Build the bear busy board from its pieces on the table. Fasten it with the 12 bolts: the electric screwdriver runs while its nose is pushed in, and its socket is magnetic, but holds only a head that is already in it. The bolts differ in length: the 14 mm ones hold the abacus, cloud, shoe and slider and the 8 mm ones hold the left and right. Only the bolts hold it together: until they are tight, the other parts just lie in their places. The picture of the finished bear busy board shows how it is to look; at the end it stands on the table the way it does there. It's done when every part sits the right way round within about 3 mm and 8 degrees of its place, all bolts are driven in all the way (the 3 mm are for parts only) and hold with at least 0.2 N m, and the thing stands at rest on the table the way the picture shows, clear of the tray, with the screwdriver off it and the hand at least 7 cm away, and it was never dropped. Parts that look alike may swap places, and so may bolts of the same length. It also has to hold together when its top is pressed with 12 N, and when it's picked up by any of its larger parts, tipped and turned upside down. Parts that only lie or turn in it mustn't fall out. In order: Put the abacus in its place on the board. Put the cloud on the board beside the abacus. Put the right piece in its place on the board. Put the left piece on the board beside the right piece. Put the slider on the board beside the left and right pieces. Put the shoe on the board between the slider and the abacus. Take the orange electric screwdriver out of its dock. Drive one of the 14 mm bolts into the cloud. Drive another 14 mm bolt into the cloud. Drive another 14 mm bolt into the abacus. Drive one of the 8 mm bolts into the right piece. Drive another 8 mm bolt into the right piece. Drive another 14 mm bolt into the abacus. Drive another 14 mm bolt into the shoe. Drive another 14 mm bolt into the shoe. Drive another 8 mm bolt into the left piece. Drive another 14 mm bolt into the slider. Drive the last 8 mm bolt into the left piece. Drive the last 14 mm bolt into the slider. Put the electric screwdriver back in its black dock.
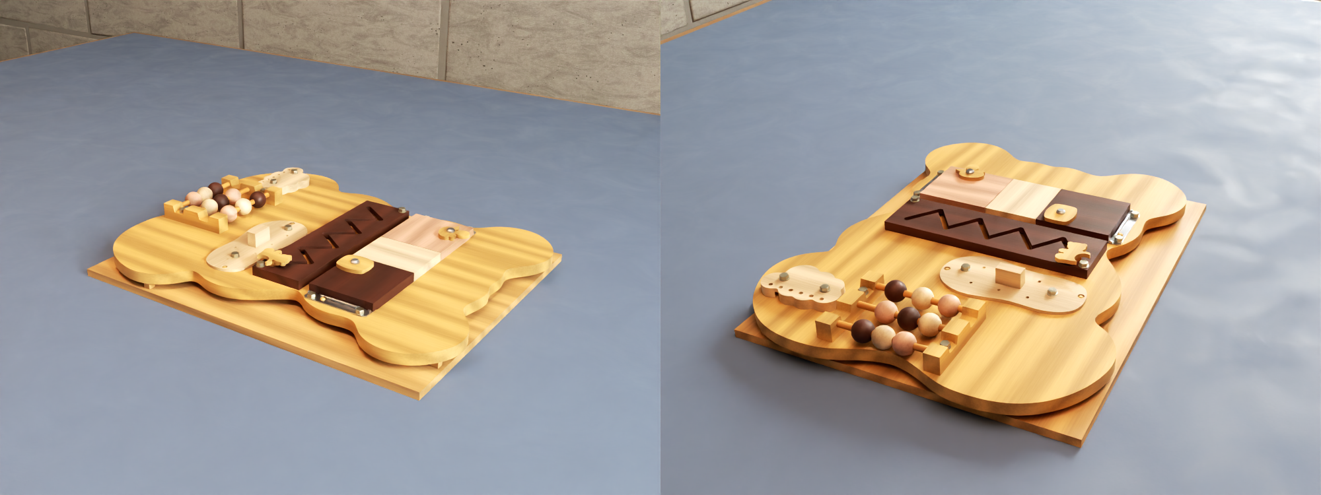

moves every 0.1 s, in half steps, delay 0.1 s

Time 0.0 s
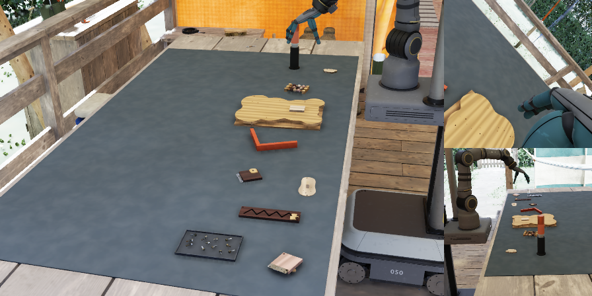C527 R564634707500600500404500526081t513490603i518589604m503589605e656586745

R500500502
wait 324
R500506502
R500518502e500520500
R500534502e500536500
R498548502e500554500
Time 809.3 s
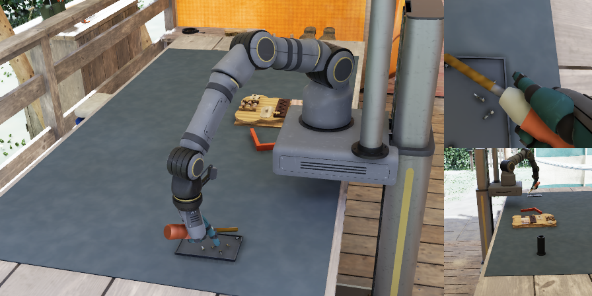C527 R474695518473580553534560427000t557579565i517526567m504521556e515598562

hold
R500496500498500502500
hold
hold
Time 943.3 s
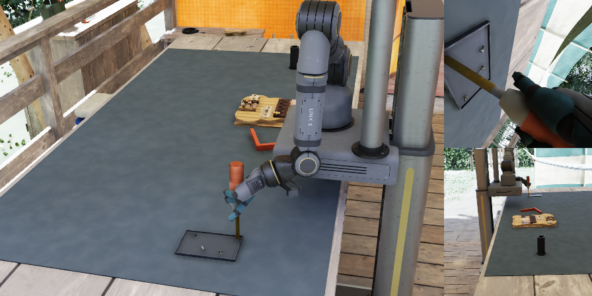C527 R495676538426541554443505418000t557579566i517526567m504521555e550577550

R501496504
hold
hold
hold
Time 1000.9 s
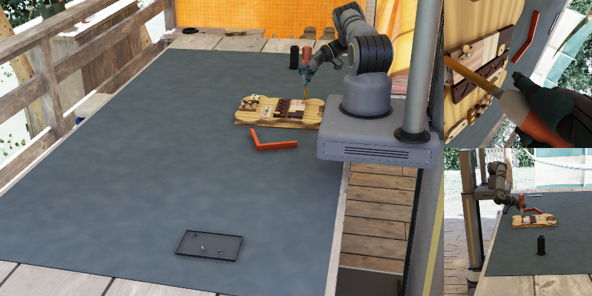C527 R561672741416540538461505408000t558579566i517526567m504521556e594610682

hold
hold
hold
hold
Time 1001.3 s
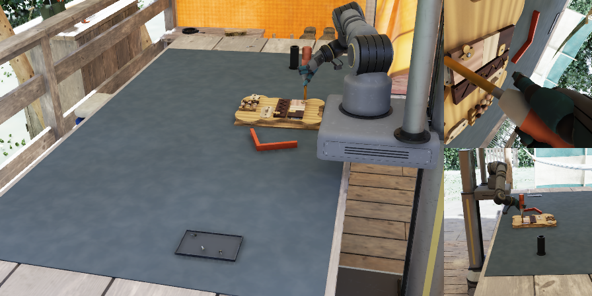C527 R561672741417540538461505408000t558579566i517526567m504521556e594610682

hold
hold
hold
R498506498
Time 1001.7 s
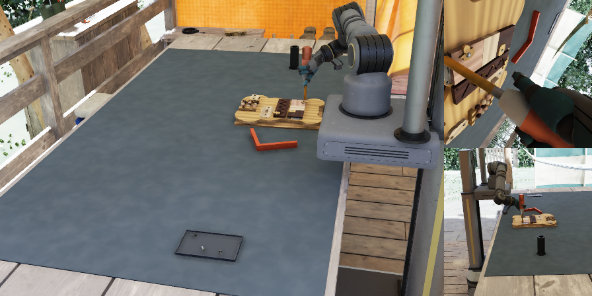C527 R561672741417540538461505408000t558579566i517526567m504521556e594611682

hold
hold
R500506500
hold
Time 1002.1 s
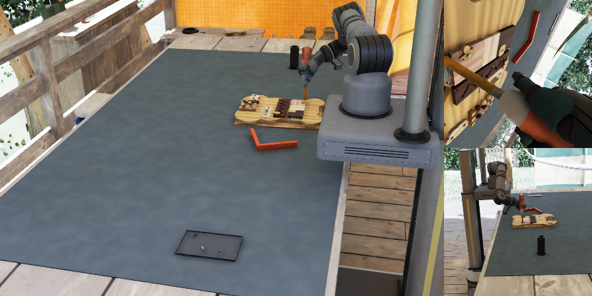C527 R561673741417540538461505408000t558579566i517526567m504521556e594610682

hold
hold
hold
hold
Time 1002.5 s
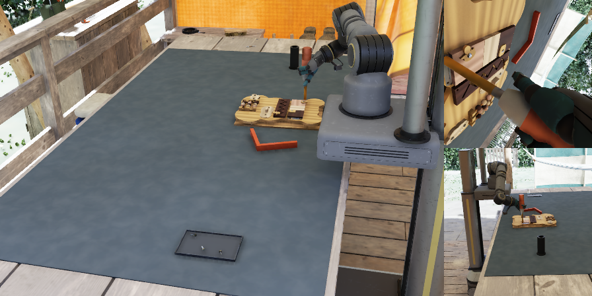C527 R561673741417540538461505408000t558579566i517526567m504521556e594611682

hold
R498506500
hold
hold
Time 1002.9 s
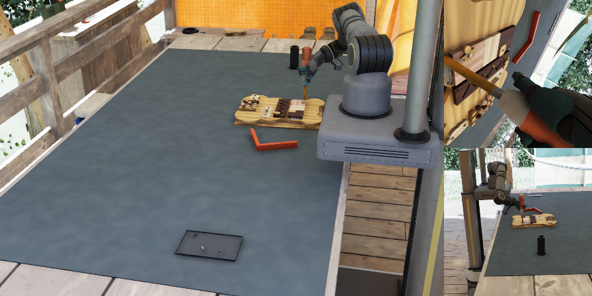C527 R561673741417540538461505408000t558579566i517526567m504521556e594611682

hold
R500506500
hold
hold
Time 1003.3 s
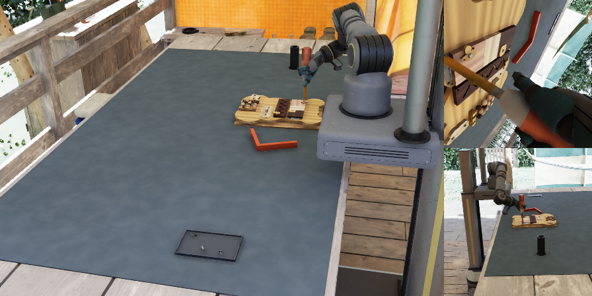C527 R561673741417540538461505408000t558579566i517526567m504521556e594611682

hold
hold
hold
hold
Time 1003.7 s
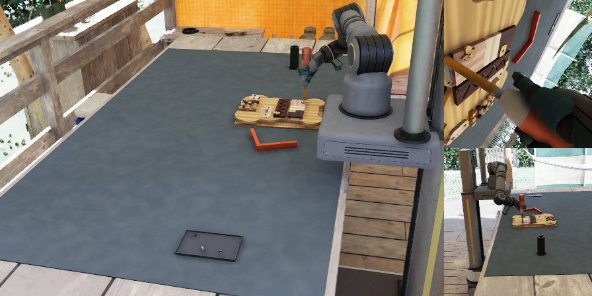C527 R561673741416540538461505408000t558579566i517526567m504521556e594611682

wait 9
R500504498
R500500498500498500500
R498498498500496500500
R498496498500496500500
R500494498
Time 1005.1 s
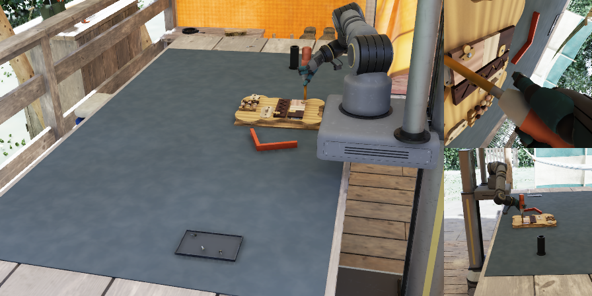C527 R561673741416540536462505408000t558579566i517526567m504521556e594611682

R500492498500498500500
R500488500
R500484500
R500486500
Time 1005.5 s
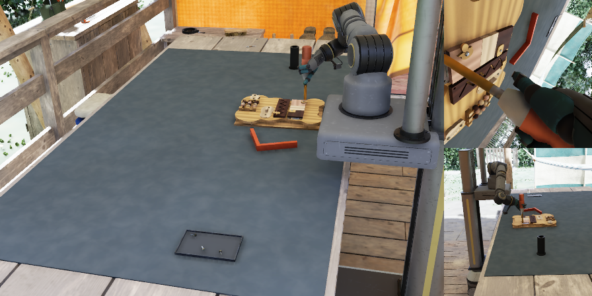C527 R561671741415540536463505407000t558579566i517526567m504521556e594611682

R498488498
R498492498
hold
hold
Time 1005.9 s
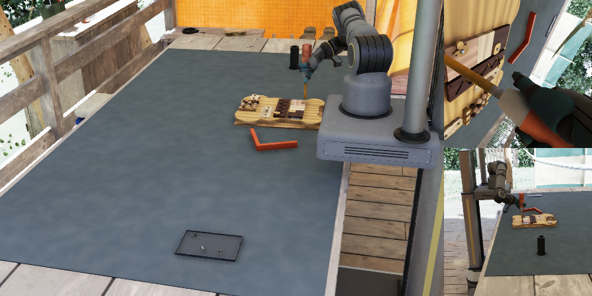C527 R561670741415540536463505407000t558579566i517526567m504521556e594609682

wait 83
R498494500
R498478500
R500458498
R500460498
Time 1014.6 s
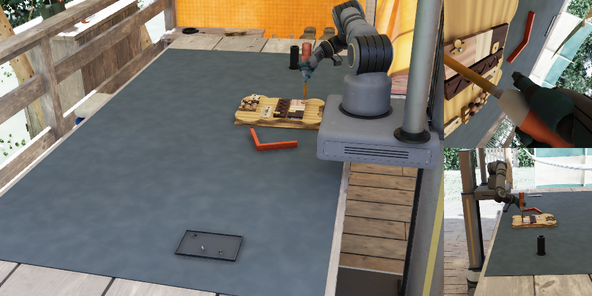C527 R561668741415540536463505407000t558579566i517526567m504521556e594609682

hold
hold
hold
hold
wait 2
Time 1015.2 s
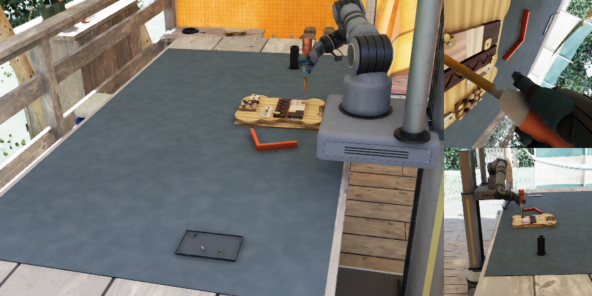C527 R561664741415540535463505407000t558579566i517526567m504521556e594605681

hold
B500502500
B502511500
B505526500
B508540499
B510549499
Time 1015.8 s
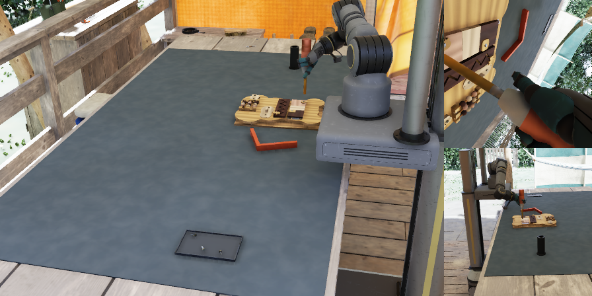C527 R559664737415540535463504407000t558579566i517526567m504521556e592605676

B510552500
B509548500
B507537499
B504523499
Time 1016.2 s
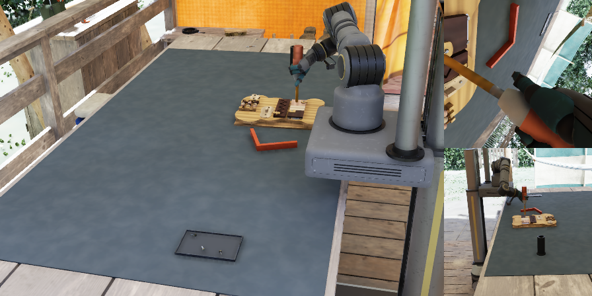C527 R549664716415540536463505407000t558579566i517526567m504521556e582605657

hold
hold
hold
hold
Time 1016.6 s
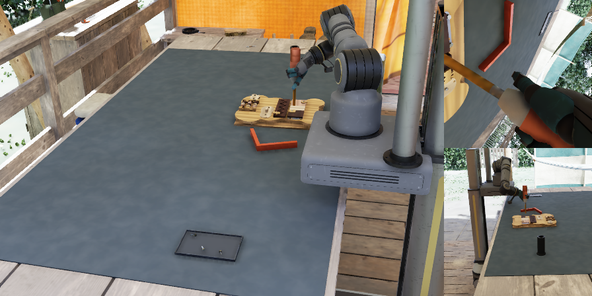C527 R547664711416540536463505407000t558579566i517526567m504521556e580605651

hold
hold
hold
hold
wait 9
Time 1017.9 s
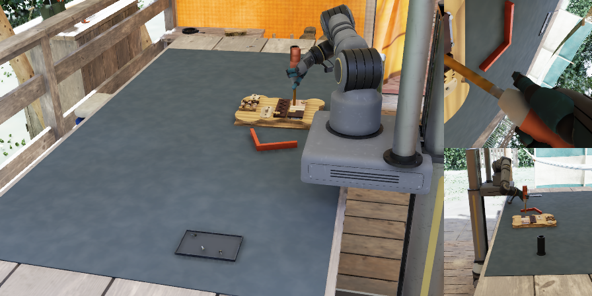C527 R547664711416540536463505407000t558579566i517526567m504521556e580605652

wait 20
R489496475498494498500
R473496437497482495500
R457494405495474493500
R452490390495470493500
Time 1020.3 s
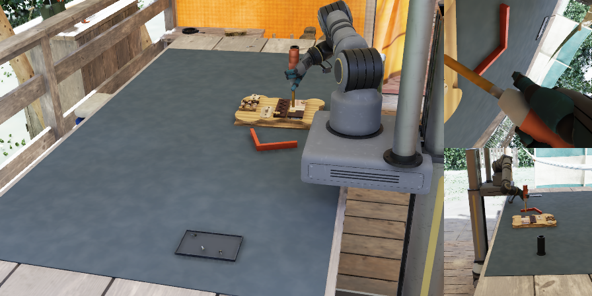C527 R545664705414541530469504405000t558579566i517526567m504521556e578602651

R451490387493470492500
R451492387494470491500
R449496387494470491500
R449498387494472491500
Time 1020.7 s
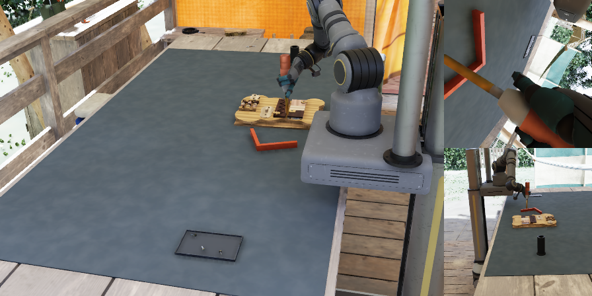C527 R535663684412546514486503401000t558579566i517526567m504521556e569590645

R449502387494474489500
R449504387494476489500
R449504387495478487500
R449506385495480487500
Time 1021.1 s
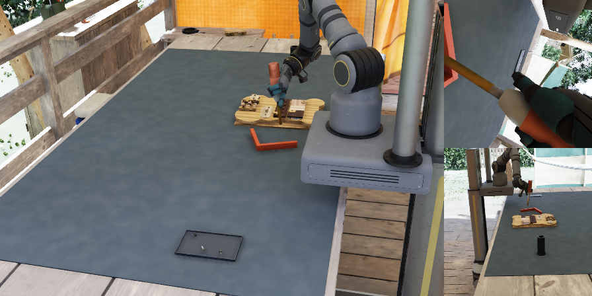C527 R526664664414551499501500400000t558579566i517526567m504521556e561581637

R449508385495482487500
R451508387495484487500
R451506387495486487500
R451506387497488487500
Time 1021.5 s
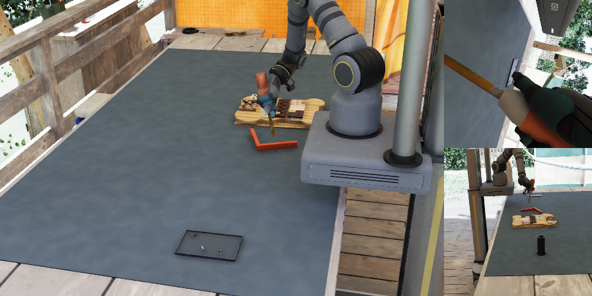C527 R517666643419557489511497401000t558579566i517526567m504521556e556575629

R453506388498490489500
R455506386498490491500
R457504386498492491500
R459504387497492493500
